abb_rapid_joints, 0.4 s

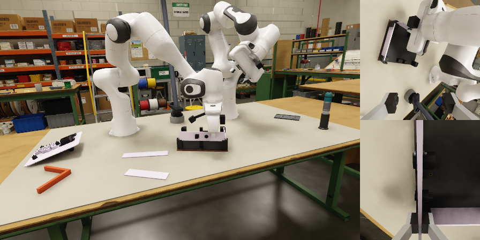R joints 10 32 29 118 -25 36 -187, 515 11 848, -1 1 -100, -89 45 1, 3. L joints -15 -28 22 151 62 68 -27, 431 188 1087, -1 -70 -71, 0 -71 70, 60. Camera 1278 -384 1172, -91 29 -29, 32 95 -5
T_ROB_R: MoveAbsJ [9.7,32.3,29.1,118.1,-25.1,35.7,-187.3], vmax, fine, tool0;
T_ROB_R: g_MoveTo 3.1;
T_ROB_L: MoveAbsJ [-14.7,-28.0,21.7,150.8,61.5,68.4,-26.6], vmax, fine, tool0;
T_ROB_L: g_MoveTo 60.4;

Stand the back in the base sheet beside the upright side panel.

T_ROB_R: MoveAbsJ [10.5,32.8,28.3,118.1,-26.0,35.1,-186.2], vmax, fine, tool0;
T_ROB_R: g_MoveTo 0.2;
T_ROB_L: MoveAbsJ [-14.7,-28.1,21.7,150.8,61.6,68.3,-26.7], vmax, fine, tool0;
